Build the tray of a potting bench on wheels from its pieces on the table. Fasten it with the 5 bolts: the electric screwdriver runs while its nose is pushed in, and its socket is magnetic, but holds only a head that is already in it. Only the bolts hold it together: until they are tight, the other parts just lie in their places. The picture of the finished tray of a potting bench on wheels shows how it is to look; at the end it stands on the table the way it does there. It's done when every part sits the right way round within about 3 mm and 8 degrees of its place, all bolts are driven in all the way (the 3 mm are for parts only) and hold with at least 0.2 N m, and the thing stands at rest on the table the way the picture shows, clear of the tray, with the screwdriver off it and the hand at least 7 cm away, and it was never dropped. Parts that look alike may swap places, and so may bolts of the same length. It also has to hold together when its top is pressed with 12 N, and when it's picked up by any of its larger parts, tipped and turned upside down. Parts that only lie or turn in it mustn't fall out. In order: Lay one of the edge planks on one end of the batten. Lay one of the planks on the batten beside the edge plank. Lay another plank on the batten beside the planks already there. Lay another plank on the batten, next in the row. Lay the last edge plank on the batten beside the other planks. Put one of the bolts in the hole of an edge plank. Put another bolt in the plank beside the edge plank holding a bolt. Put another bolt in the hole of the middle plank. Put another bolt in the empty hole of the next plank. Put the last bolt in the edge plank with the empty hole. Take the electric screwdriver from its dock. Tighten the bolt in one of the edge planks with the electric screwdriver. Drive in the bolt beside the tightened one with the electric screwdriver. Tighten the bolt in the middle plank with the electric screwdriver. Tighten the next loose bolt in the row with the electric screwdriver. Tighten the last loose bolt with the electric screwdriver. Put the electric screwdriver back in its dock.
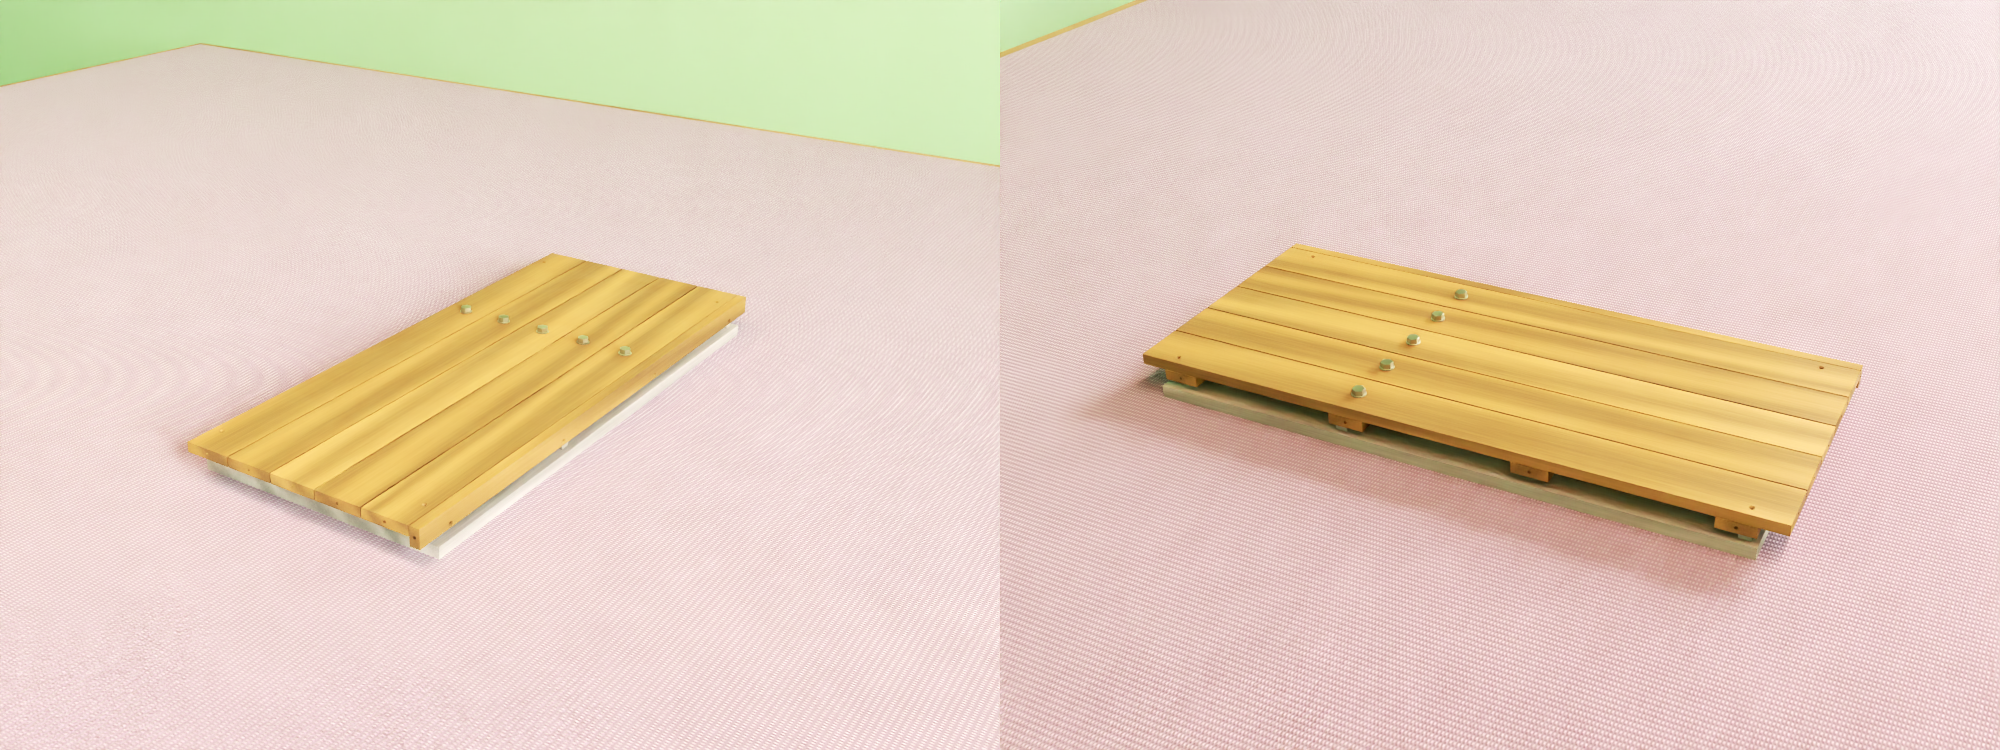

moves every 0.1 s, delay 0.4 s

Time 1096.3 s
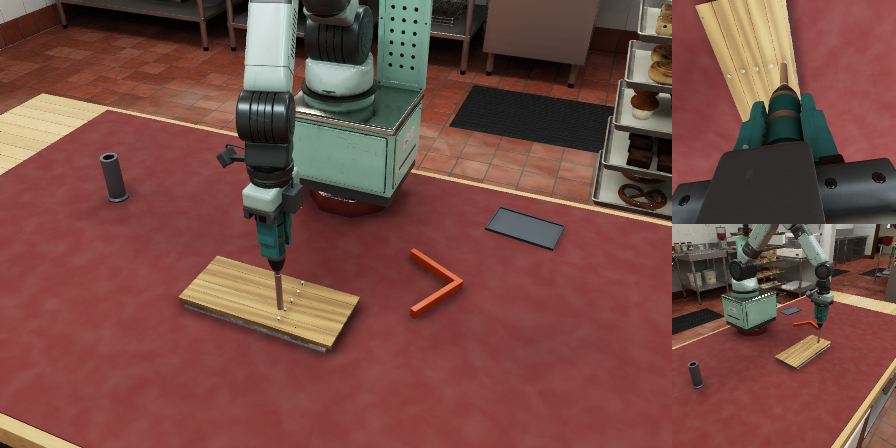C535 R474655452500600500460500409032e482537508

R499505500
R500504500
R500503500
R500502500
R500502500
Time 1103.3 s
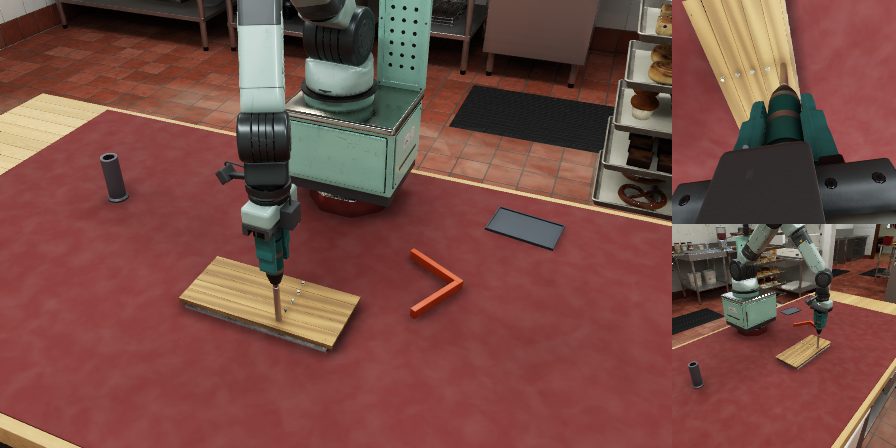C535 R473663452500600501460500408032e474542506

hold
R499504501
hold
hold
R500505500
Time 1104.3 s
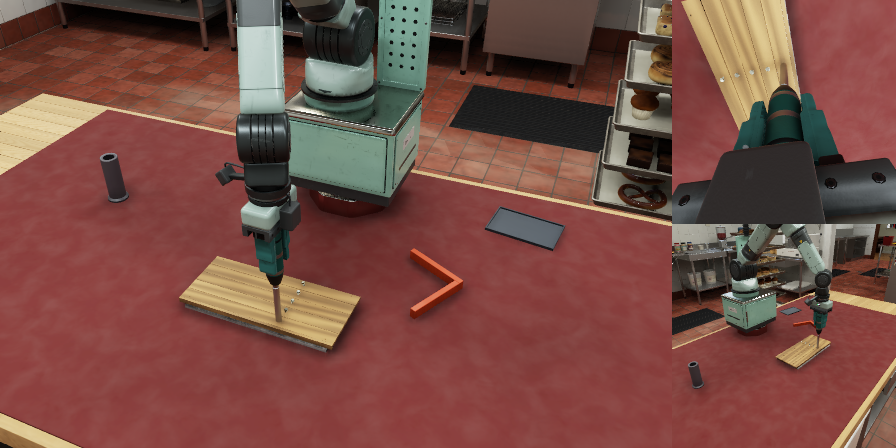C535 R473663452500600501460501408032e474542505

hold
hold
hold
hold
hold
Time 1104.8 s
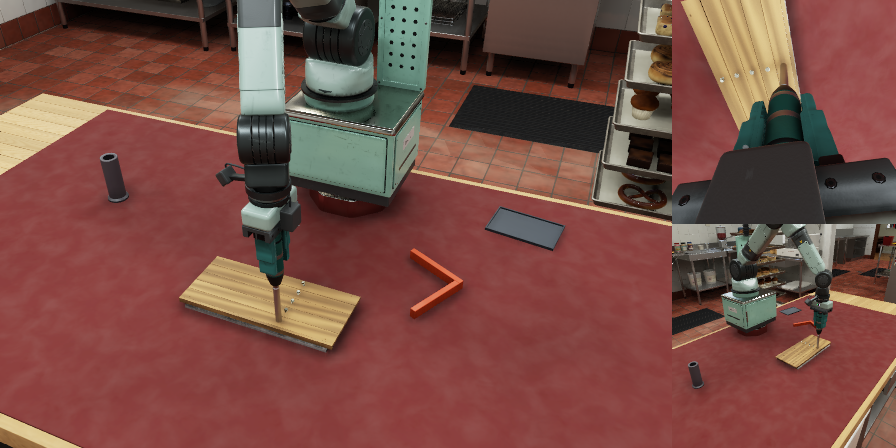C535 R473663452500600501460501408032e474542505

R500505500
hold
hold
R499504501
hold
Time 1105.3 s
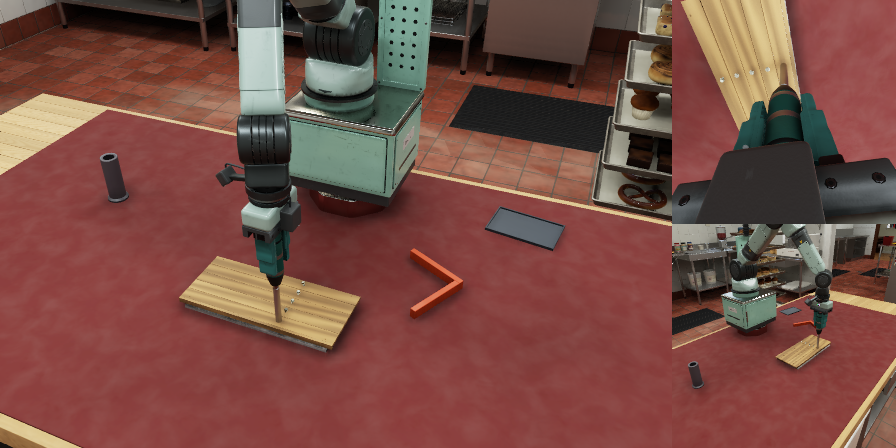C535 R473663452500600501460501408032e474542505

hold
hold
hold
hold
R499505501
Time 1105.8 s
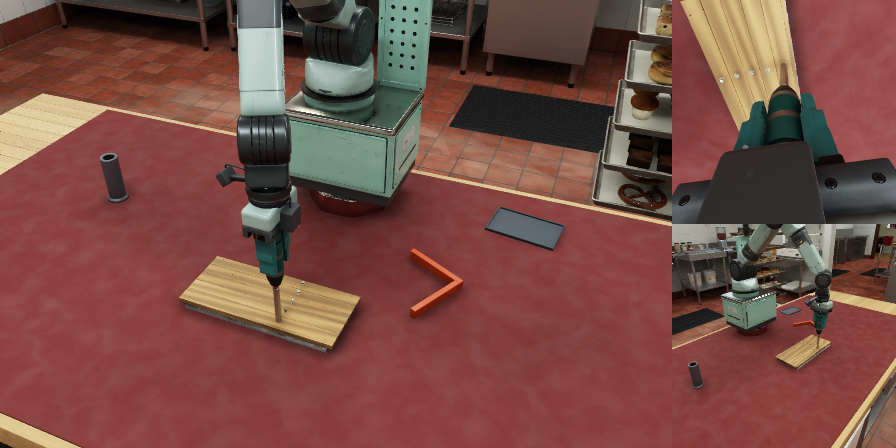C535 R473663452500600500460500408032e474542505

hold
R499505500
hold
hold
R500506501
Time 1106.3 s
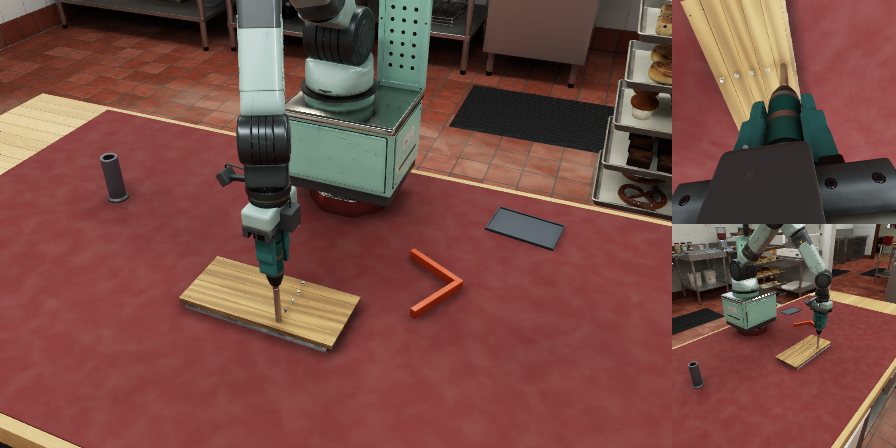C535 R473663453500600500460501408032e474542505

hold
hold
hold
hold
hold
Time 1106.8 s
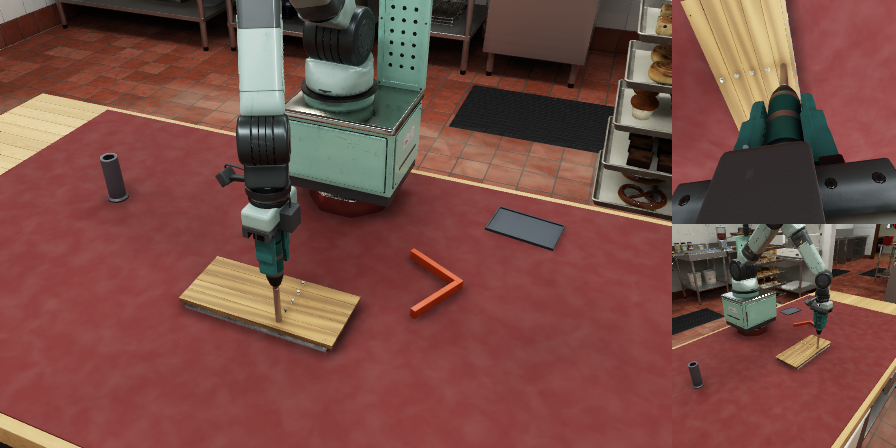C535 R473663452500600501460501408032e474542505

hold
hold
hold
hold
hold
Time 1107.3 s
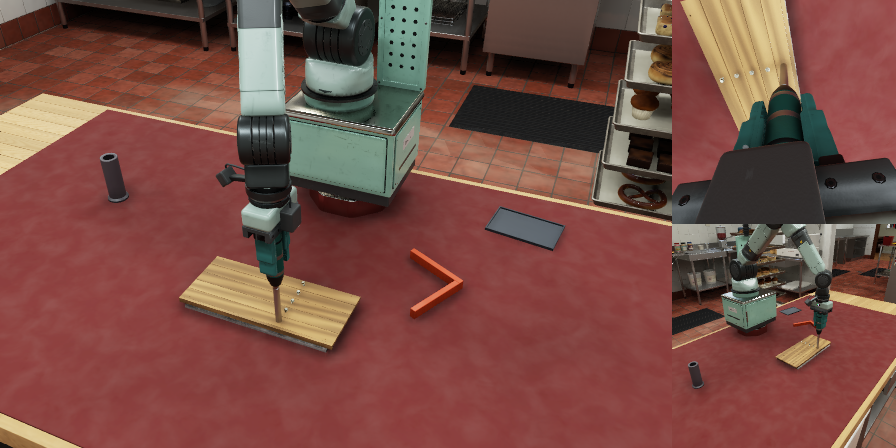C535 R473663452500600501460501408032e474542505

hold
hold
hold
hold
hold
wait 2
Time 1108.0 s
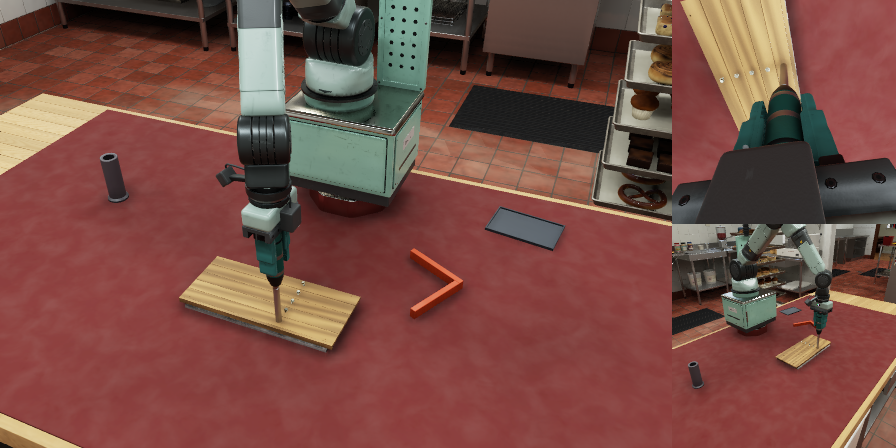C535 R473663452500600501460501408032e474542505

hold
hold
hold
hold
hold
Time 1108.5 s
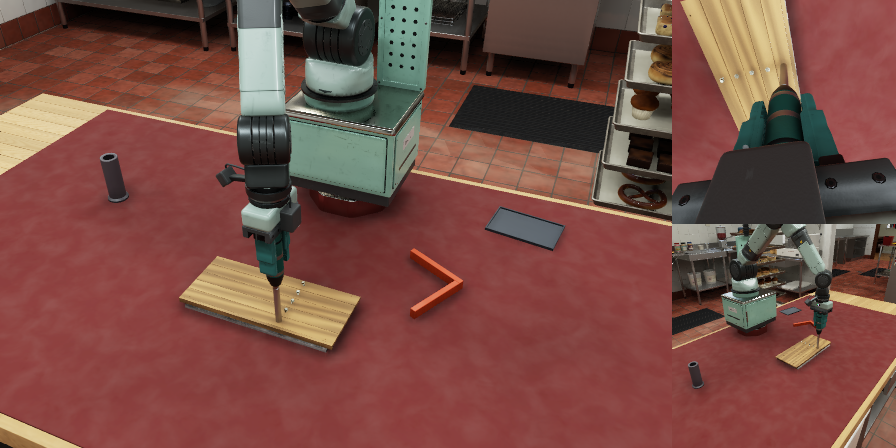C535 R473663452500600501460501408032e474542505

hold
hold
hold
hold
hold
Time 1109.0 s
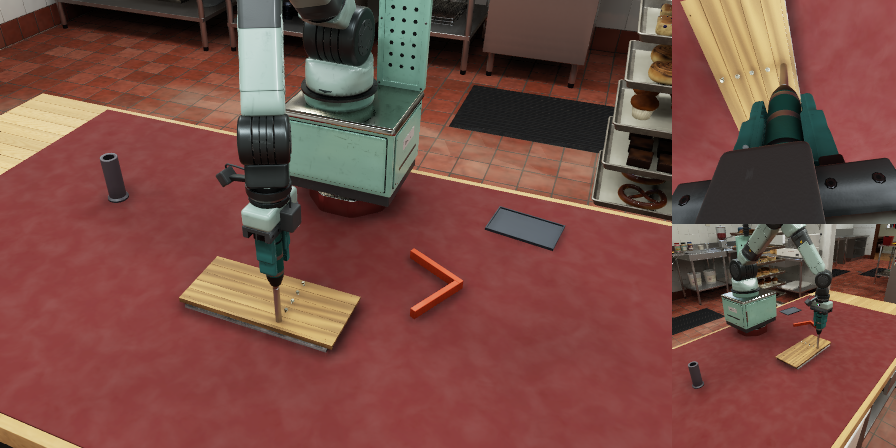C535 R473663452500600501460501408032e474542505

hold
hold
hold
hold
hold
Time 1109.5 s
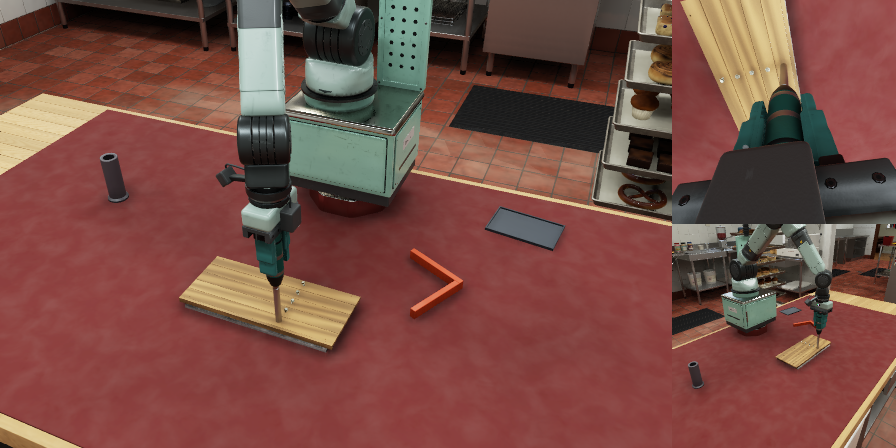C535 R473663452500600501460501408032e474542505

hold
hold
hold
hold
hold
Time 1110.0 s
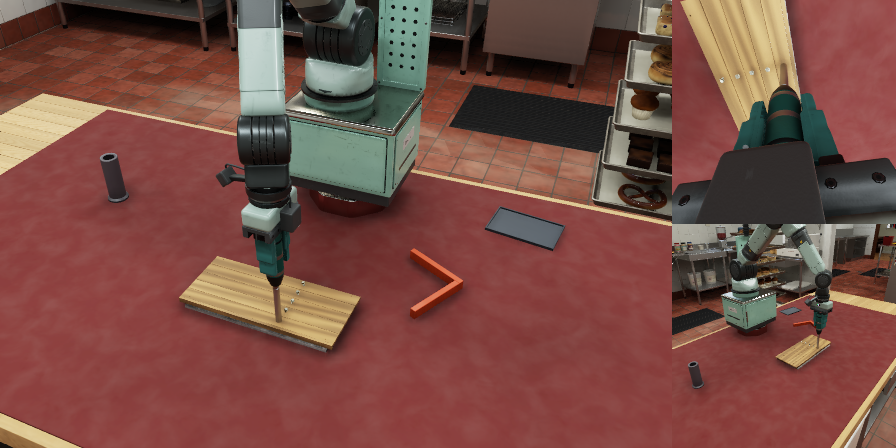C535 R473663452500600501460501408032e474542505

hold
hold
hold
hold
hold
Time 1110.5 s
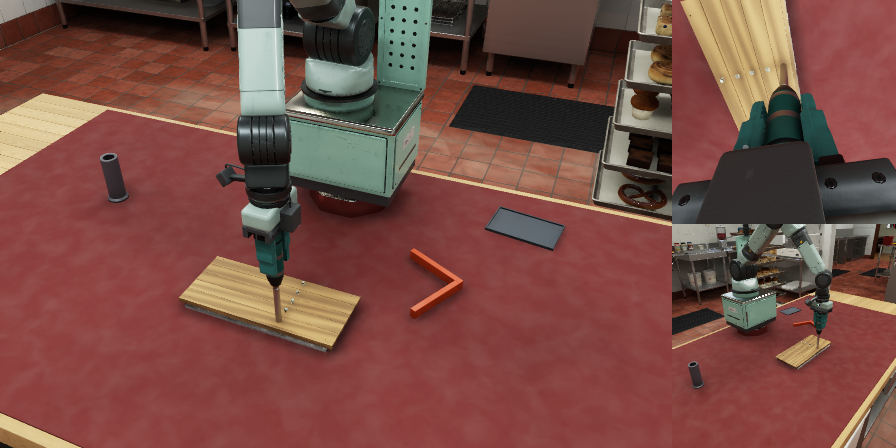C535 R473663452500600501460501408032e474542505

hold
hold
hold
hold
hold
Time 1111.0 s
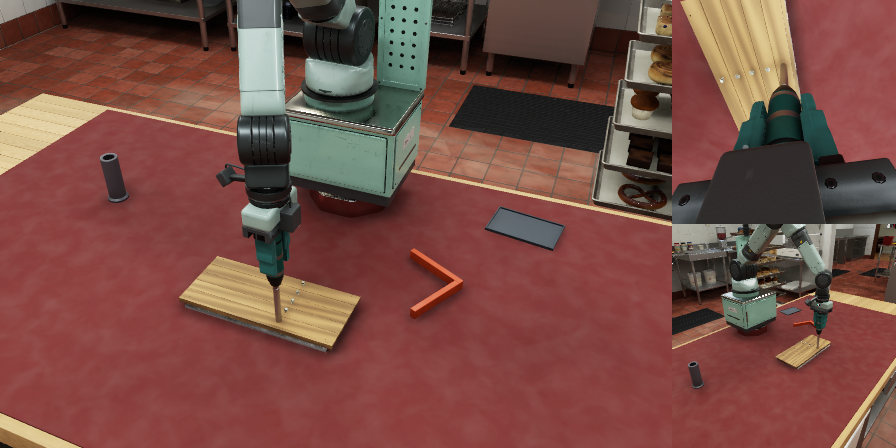C535 R473663452500600501460501408032e474542505

hold
hold
hold
hold
hold
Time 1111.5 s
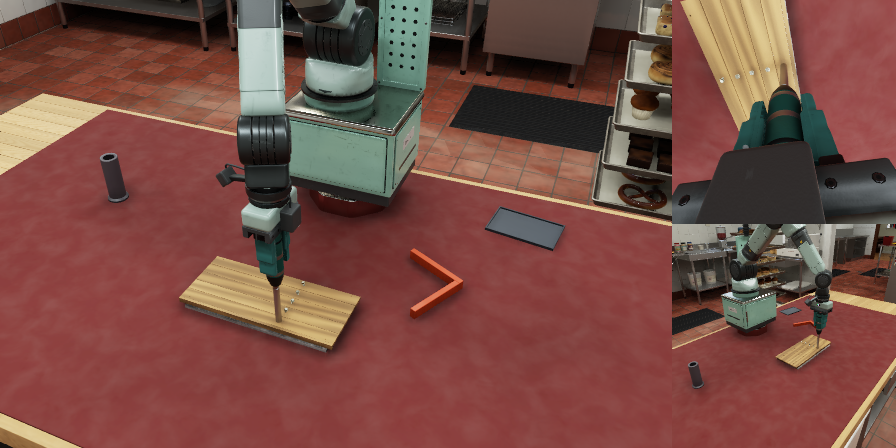C535 R473663452500600501460501408032e474542505

hold
hold
hold
hold
hold
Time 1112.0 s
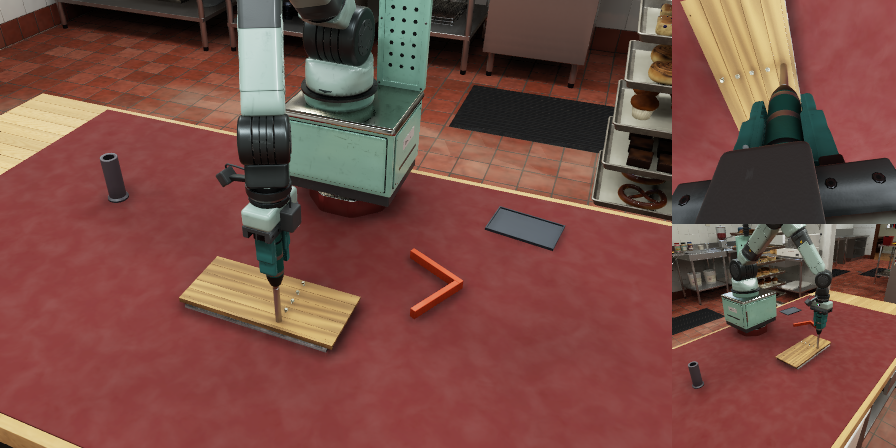C535 R473663452500600501460501408032e474542505

hold
hold
hold
hold
hold
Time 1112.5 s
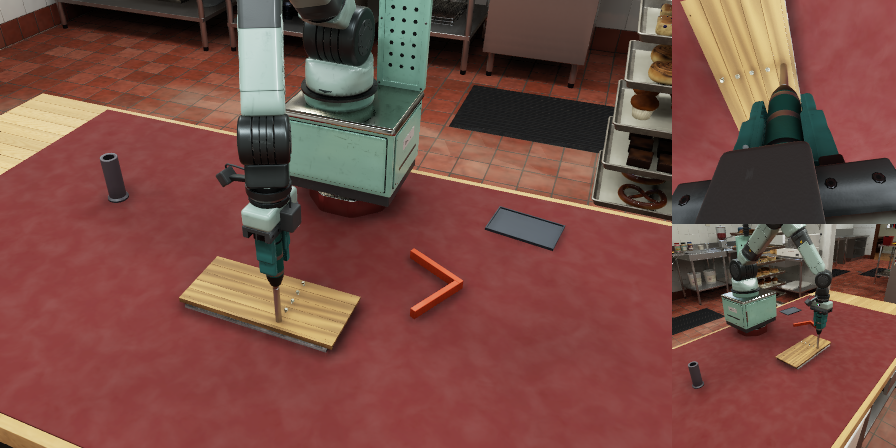C535 R473663452500600501460501408032e474542505

hold
hold
hold
hold
hold
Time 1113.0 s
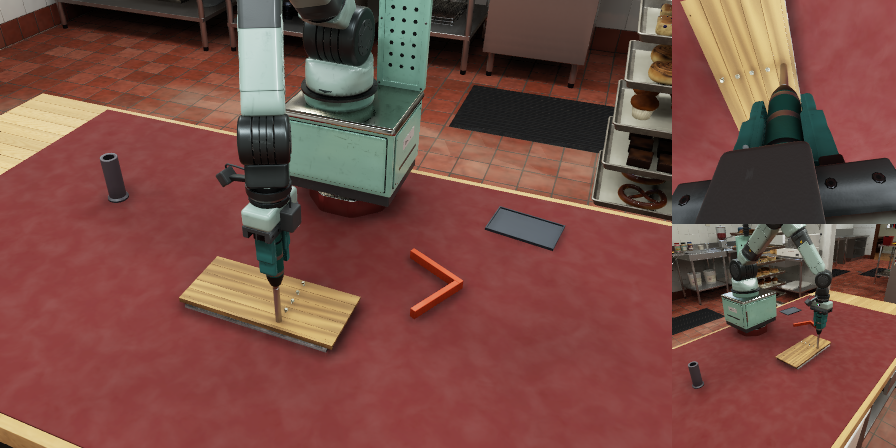C535 R473663452500600501460501408032e474542505

hold
hold
hold
hold
hold
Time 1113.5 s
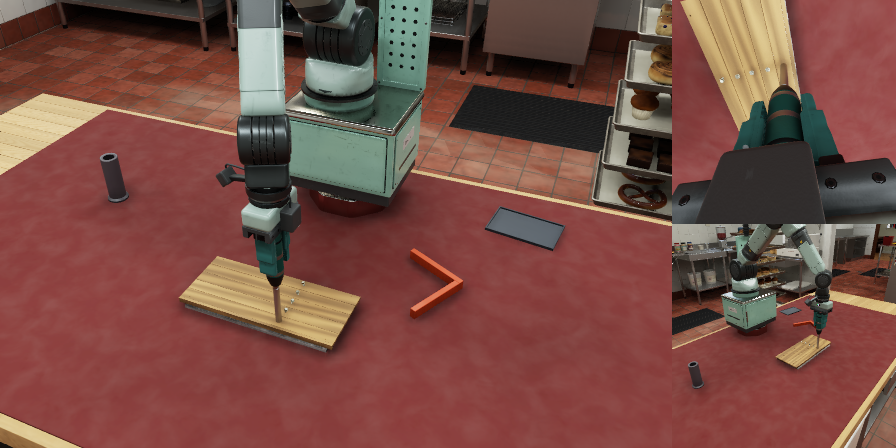C535 R473663452500600501460501408032e474542505

hold
hold
hold
hold
hold
hold
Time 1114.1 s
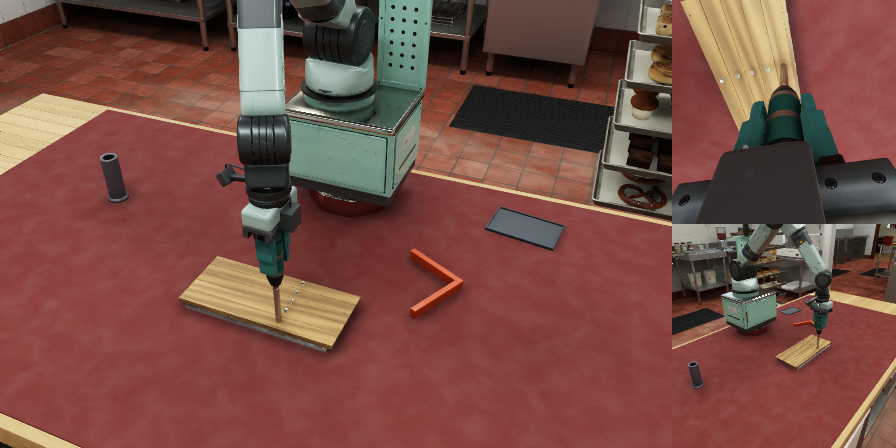C535 R473663452500600501460501408032e474542505

hold
hold
hold
hold
hold
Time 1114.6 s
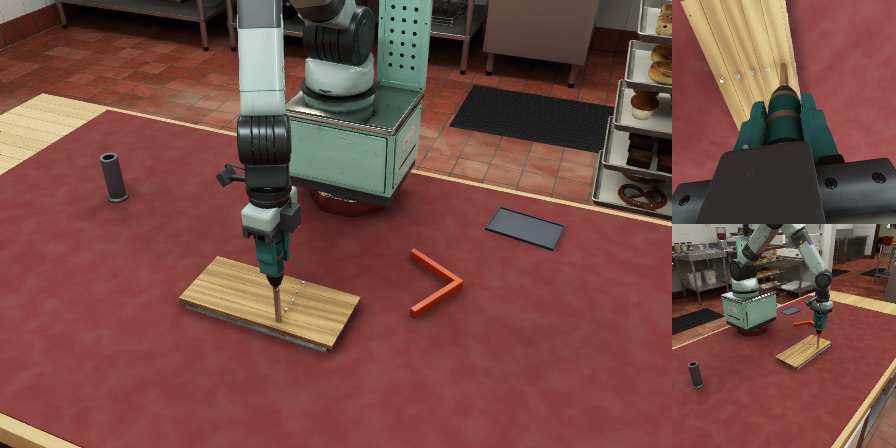C535 R473663452500600501460501408032e474542505

hold
hold
hold
hold
hold
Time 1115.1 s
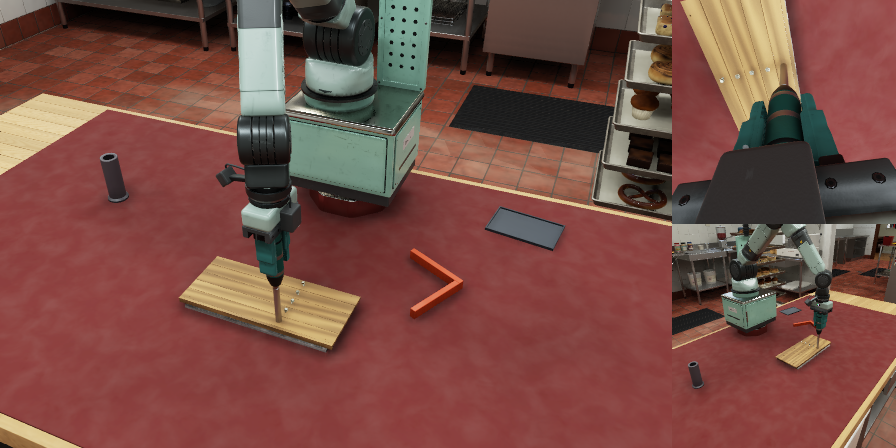C535 R473663452500600501460501408032e474542505

hold
hold
hold
hold
hold
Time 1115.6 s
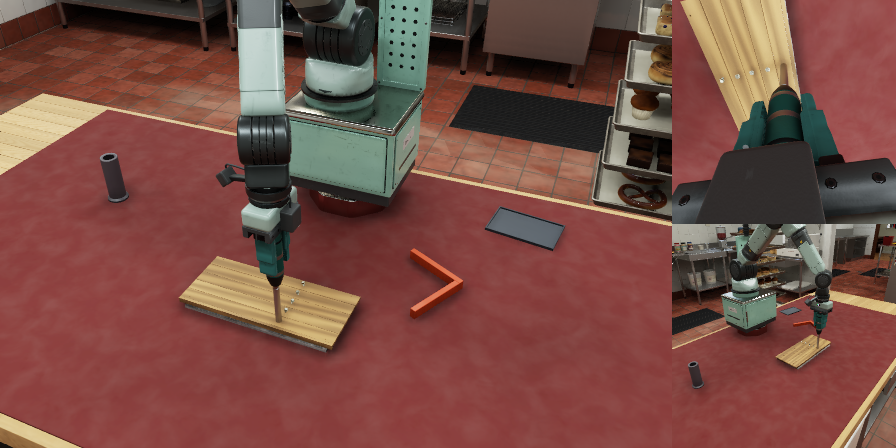C535 R473663452500600501460501408032e474542505

hold
hold
hold
hold
hold
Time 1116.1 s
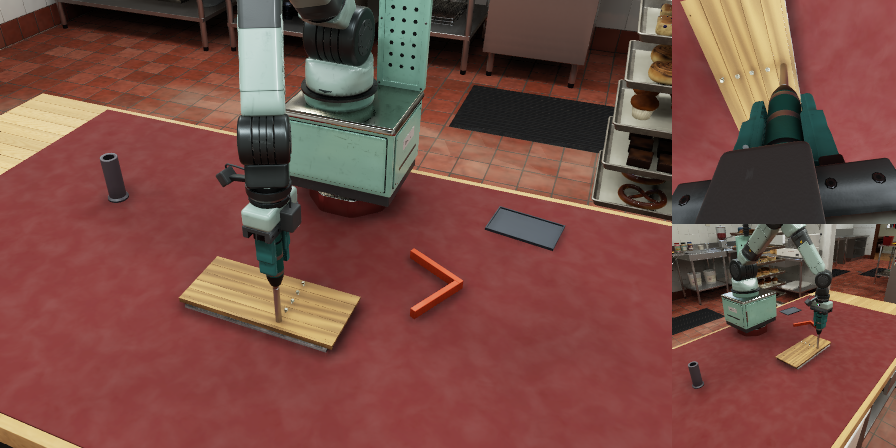C535 R473663452500600501460501408032e474542505

hold
hold
hold
hold
hold
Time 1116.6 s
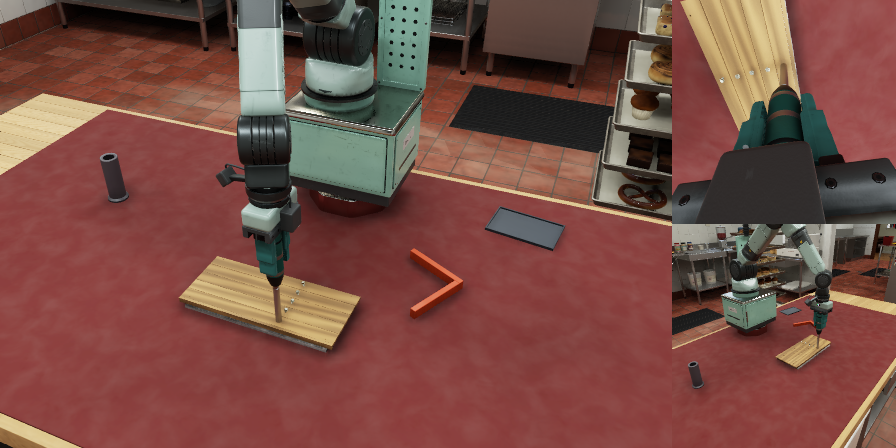C535 R473663452500600501460501408032e474542505

hold
hold
hold
hold
hold
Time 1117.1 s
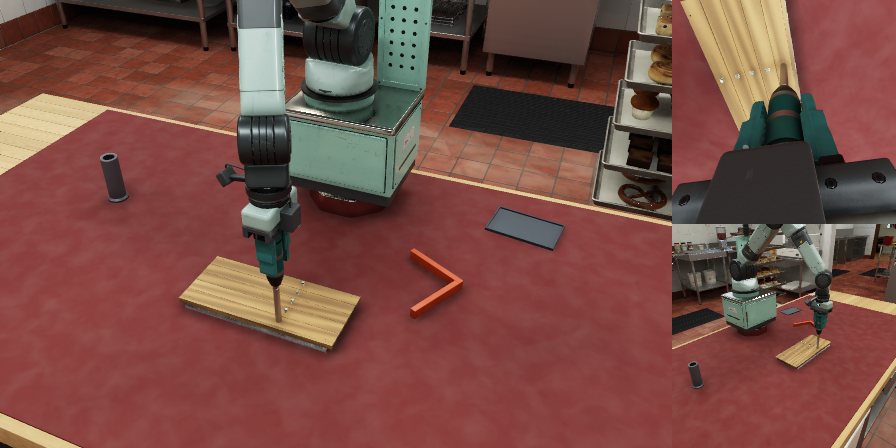C535 R473663452500600501460501408032e474542505

hold
hold
hold
hold
hold
hold
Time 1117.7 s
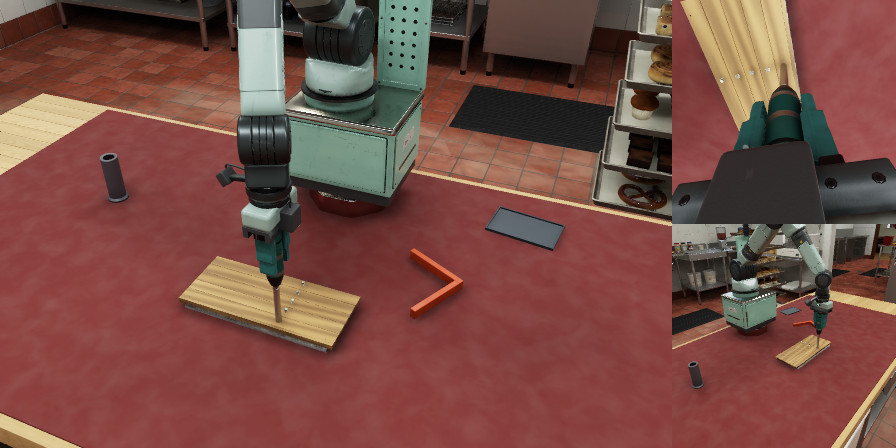C535 R473663452500600501460501408032e474542505

hold
hold
hold
hold
hold
hold
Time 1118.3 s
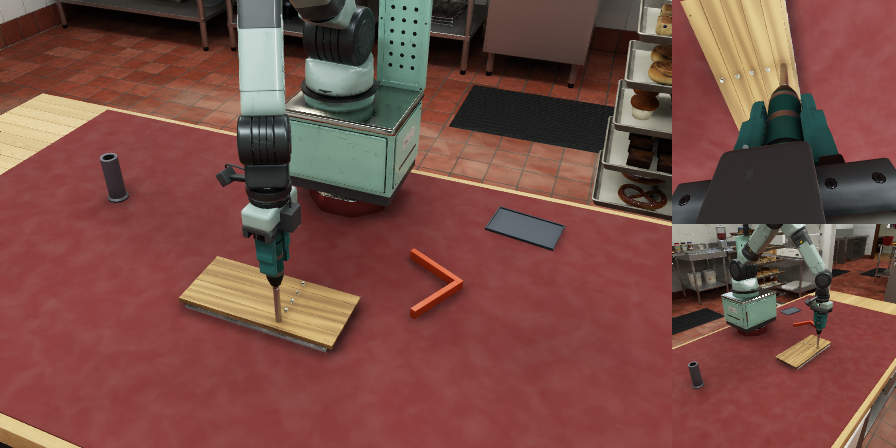C535 R473663452500600501460501408032e474542505

hold
hold
hold
hold
hold
hold
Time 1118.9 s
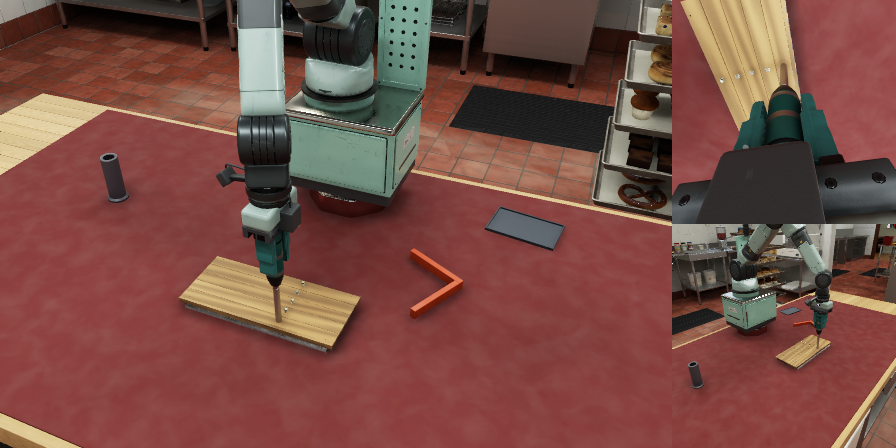C535 R473663452500600501460501408032e474542505

hold
hold
hold
hold
hold
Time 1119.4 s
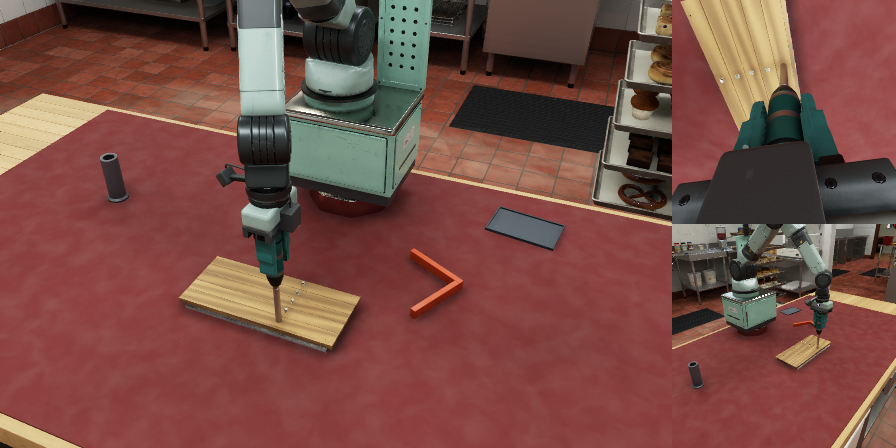C535 R473663452500600501460501408032e474542505

hold
hold
hold
hold
hold
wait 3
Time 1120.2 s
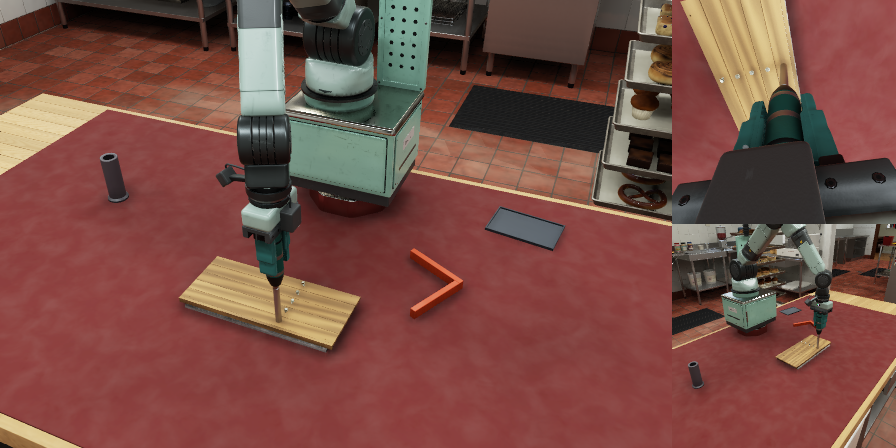C535 R473663452500600501460501408032e474542505

hold
hold
hold
hold
hold
hold
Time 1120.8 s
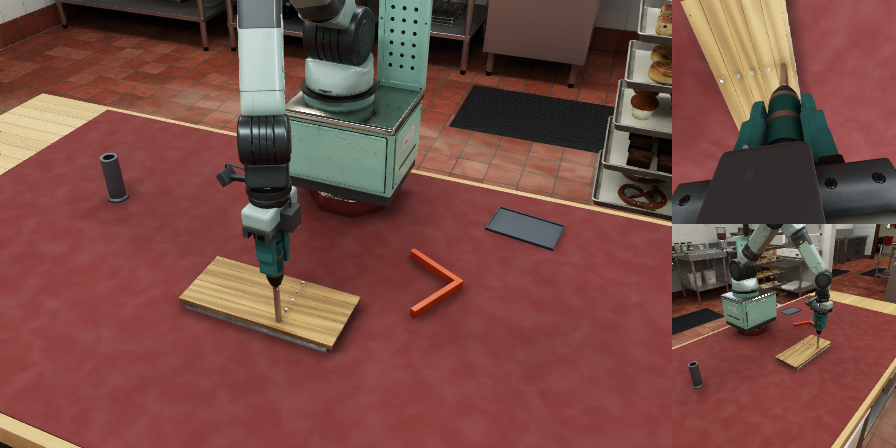C535 R473663452500600501460501408032e474542505

hold
hold
hold
hold
hold
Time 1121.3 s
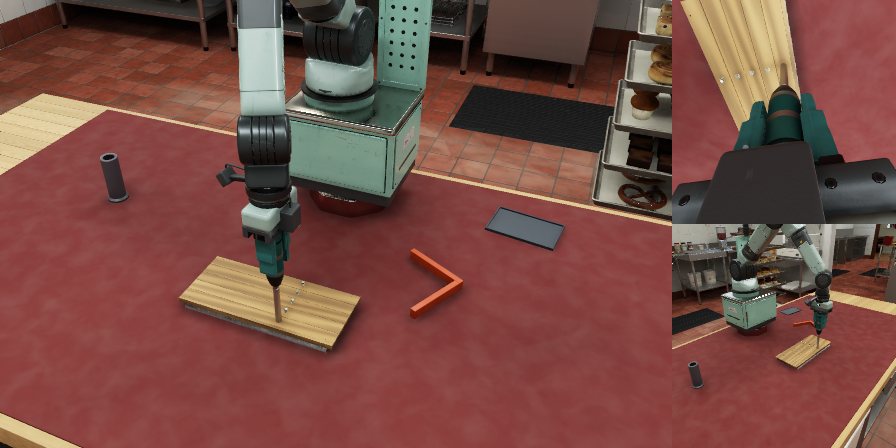C535 R473663452500600501460501408032e474542505

hold
hold
hold
hold
hold
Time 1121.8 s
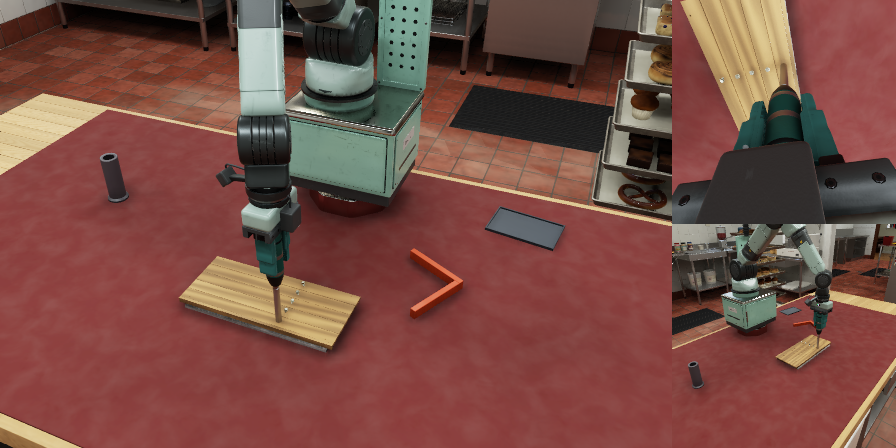C535 R473663452500600501460501408032e474542505

hold
hold
R500504500500500501500
R502501500500500502500
R506500498502500505500
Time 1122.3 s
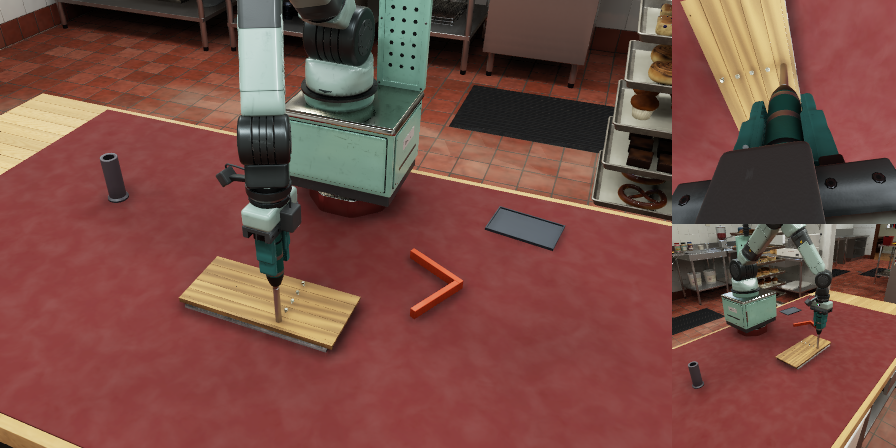C535 R473663452500600501460501408032e474542505

R511501496504500509500
R514504494506500513500
R516505493506500515500
R517506492507500516500
R516507492507500515500
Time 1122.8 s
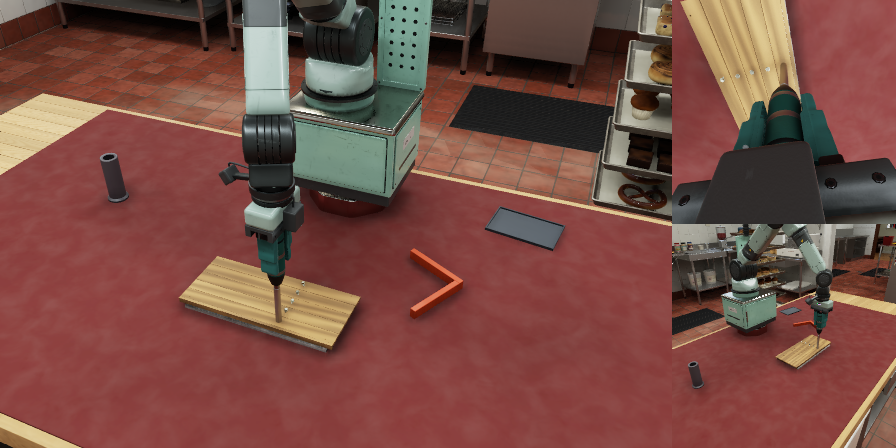C535 R475663452495600503460500409032e480542503

R515507493506499514500
R514507494505499513500
R512506495504500511500
R509504496503500507500
R507502497501500504500
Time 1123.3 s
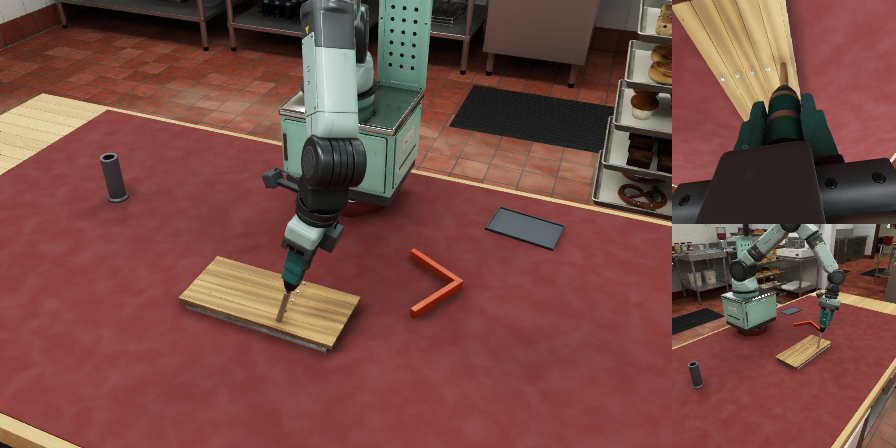C535 R484665447466593516460501408032e500550493

R505500498
R503498499
R501496499
R499493500499500497500
R495489502498500494500
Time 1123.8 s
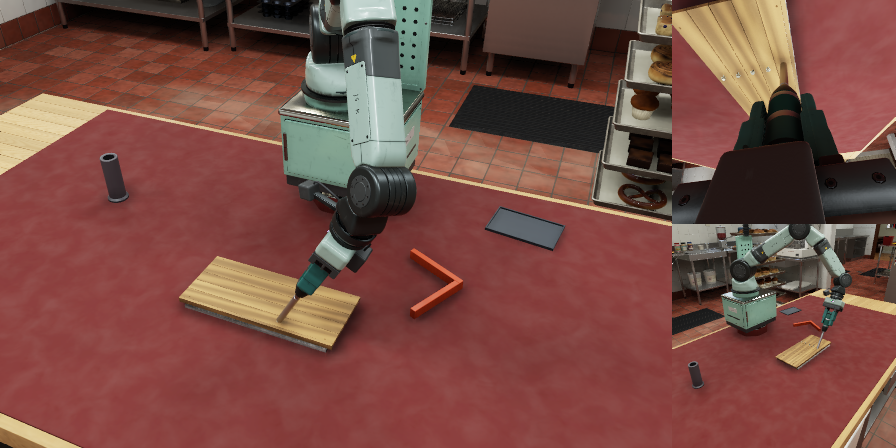C535 R489666446455587520460500409032e509556489

R490486506496500490500
R487484510494500486500
R484484515492500483500
R482486518492500481500
R482488519492500482500
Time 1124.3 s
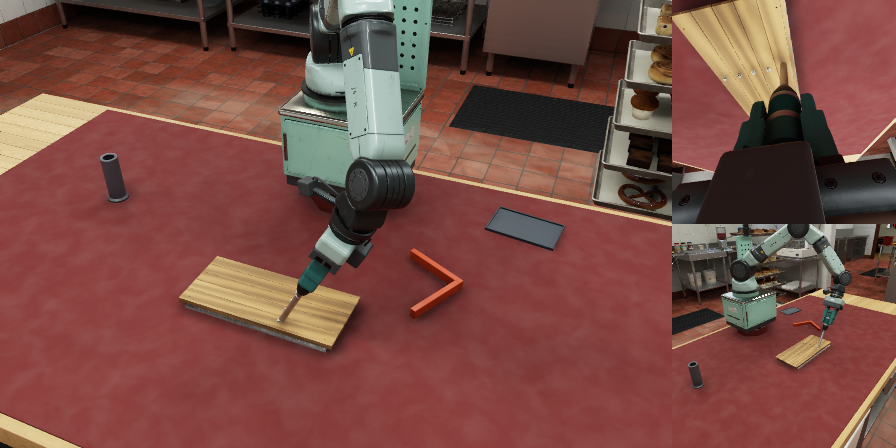C535 R488663446460590518460500408032e504550493

R485489517493500484500
R490491513495500488500
R493494509497500492500
R496497505
hold
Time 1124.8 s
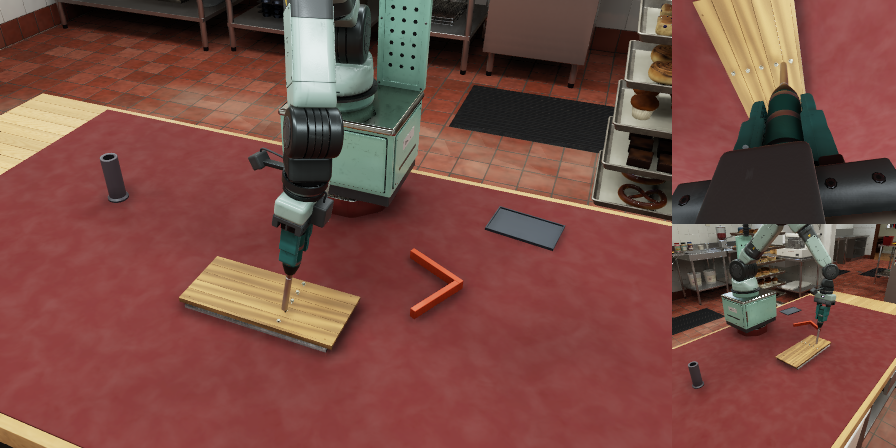C535 R479656455492600503460500408032e484537508

R499499500500500499500
hold
hold
hold
hold
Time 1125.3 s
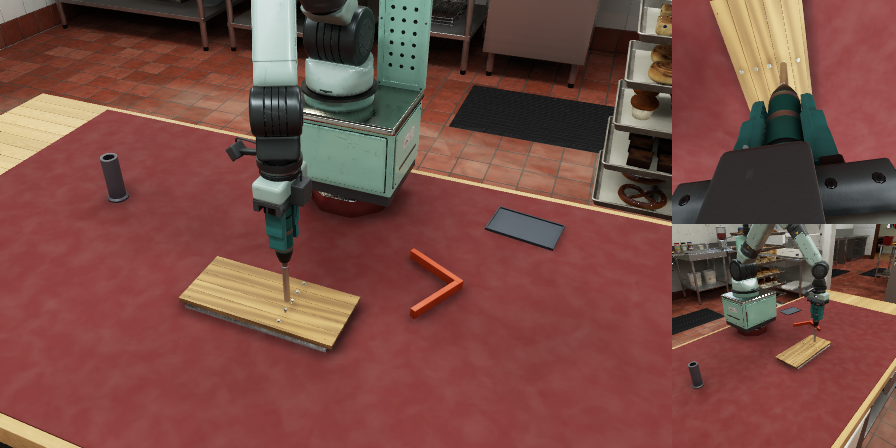C535 R477655458499600501460500408032e478535512

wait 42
R500501500
R499503501
R498506501
R498508501
R499508501
R499507501
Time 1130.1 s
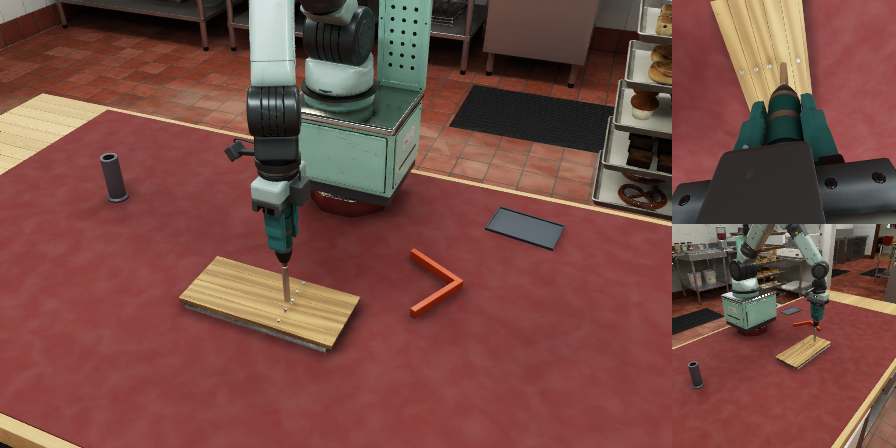C535 R477656458500600501460501408032e478535511

R499505500
R500504500
R500503500
R500502500
R500501500
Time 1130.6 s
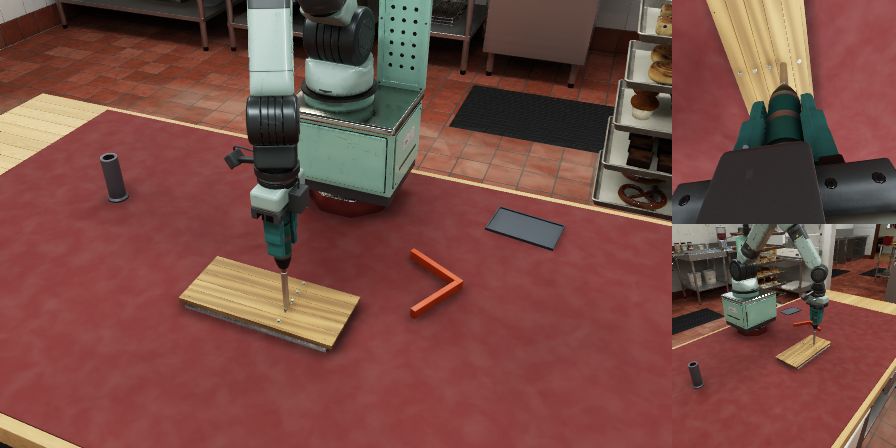C535 R476660458500600501460501408032e477537509

R500501499
hold
hold
R501501501
R501501502
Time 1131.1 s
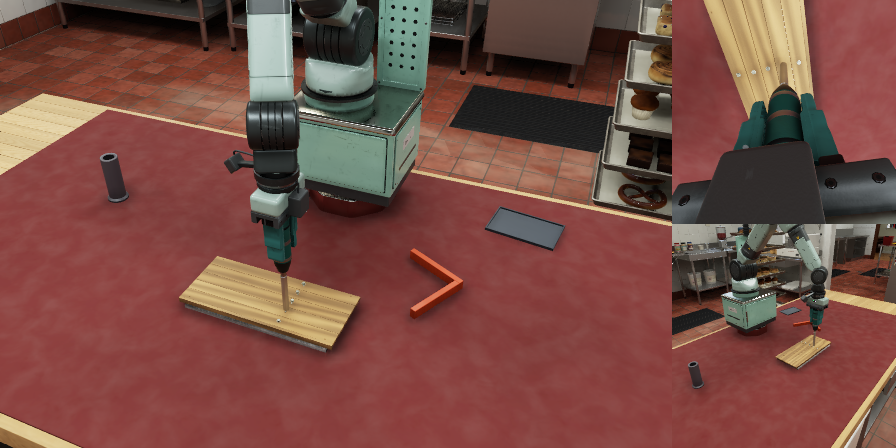C535 R476660458500600501460501408032e477538509

R500501502
hold
R499501501
R499501500
R500502500
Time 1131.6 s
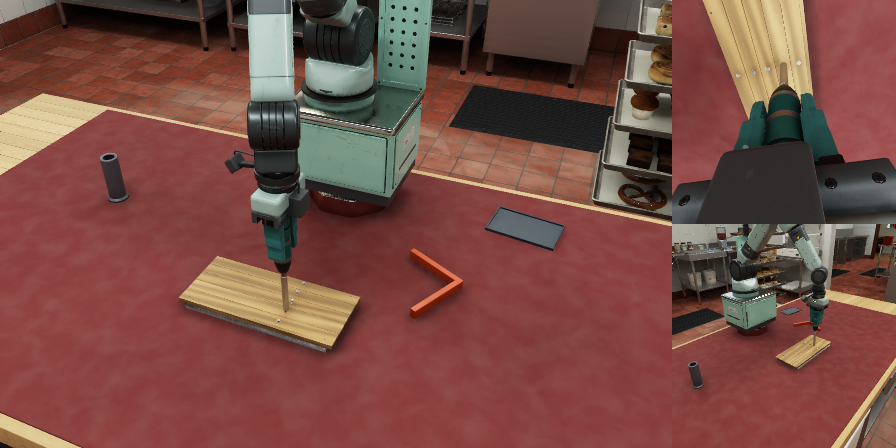C535 R476661458500600500460500408032e477538509

hold
R500503500
R499505501
R499506501
R500506501
